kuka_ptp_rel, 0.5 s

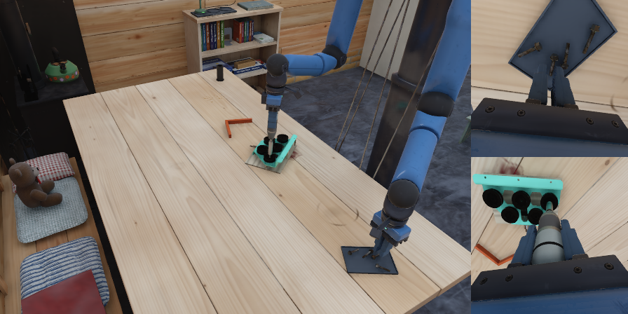R joints -11 2 103 0 -105 51, 443 -147 209, 0 0 -100, 64 77 0, 36. L joints 30 6 68 0 -73 150, 401 398 42, 1 0 -100, -1 -100 0, 13. Torso joints 843. Base. Camera 1120 784 891, -39 -70 -60, -88 48 1

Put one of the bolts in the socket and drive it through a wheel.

R: PTP_REL {A1 -0.06, A2 0.01, A3 -1.46, A4 0.00, A5 1.45, A6 0.07}
R: GRIP(0.0)
